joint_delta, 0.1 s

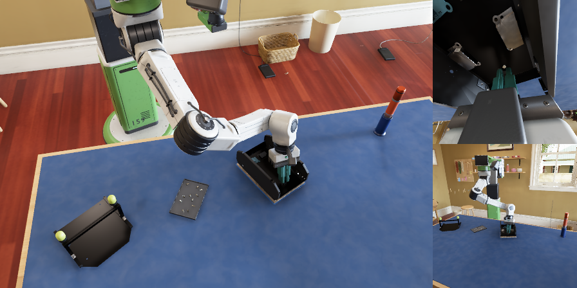R joints 4 78 -120 107 52 -75 -55, 734 317 802, 29 -4 -96, 14 99 0, 7. Torso joints 443. Base. Camera 1274 -228 1819, -59 30 -75, 45 89 0

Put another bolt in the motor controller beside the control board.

R502505504506505496500501
